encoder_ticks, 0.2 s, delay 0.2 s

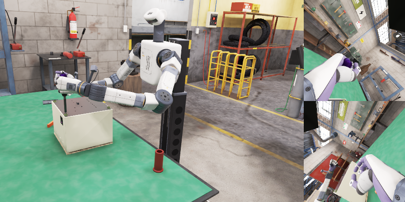R joints 24 30 -23 77 139 -52 -2, 588 -130 195, -19 96 20, 98 18 3, 0, tips 18 36 107, 18 58 108, 6 43 74, -10 40 66, -21 39 60. L joints 47 45 -28 73 135 -36 12, 711 272 375, 19 -98 8, -97 -20 -11, 0, tips 35 -64 103, 20 -37 69, 5 -36 68, -9 -32 64, -22 -30 62. Torso joints 677. Base. Camera 834 1456 655, -44 -84 -32, -89 45 5
2317,2392,1788,2923,3624,1462,2021,0,18,36,107,18,58,108,6,43,74,-10,40,66,-21,39,60,2580,2560,1731,2876,3589,1642,2186,0,35,-64,103,20,-37,69,5,-36,68,-9,-32,64,-22,-30,62,677,0,0,2048

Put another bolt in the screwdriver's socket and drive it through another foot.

2317,2393,1788,2924,3624,1462,2021,0,18,36,107,18,58,108,6,43,74,-10,40,66,-22,39,59,2580,2559,1732,2872,3587,1639,2182,0,34,-65,102,21,-44,58,5,-46,57,-10,-43,53,-22,-41,47,677,0,0,2048
